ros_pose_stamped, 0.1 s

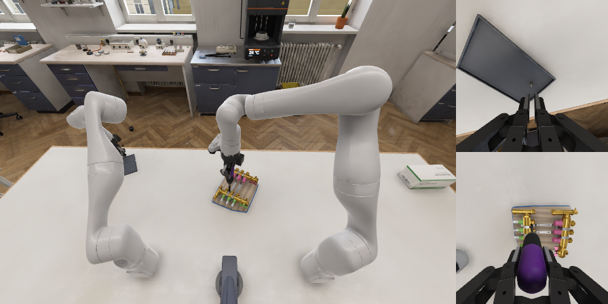R 377 6 208, 0 1 -100, 91 -41 0, 35. L 601 652 57, 18 -7 -98, 37 93 0, 7. Camera -81 2 826, 68 2 -73, 3 -100 0
right_pose: {position: {x: 0.3768, y: 0.0062, z: 0.2085}, orientation: {x: -0.840, y: -0.542, z: -0.003, w: 0.002}}
right_gripper: {position: 0.0349}
left_pose: {position: {x: 0.6013, y: 0.6517, z: 0.0565}, orientation: {x: 0.185, y: 0.978, z: -0.020, w: 0.096}}
left_gripper: {position: 0.0074}

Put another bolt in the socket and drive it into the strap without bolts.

right_pose: {position: {x: 0.3763, y: 0.0052, z: 0.2070}, orientation: {x: -0.841, y: -0.542, z: -0.003, w: 0.002}}
right_gripper: {position: 0.0000}
left_pose: {position: {x: 0.6013, y: 0.6518, z: 0.0566}, orientation: {x: 0.185, y: 0.978, z: -0.020, w: 0.096}}
left_gripper: {position: 0.0087}
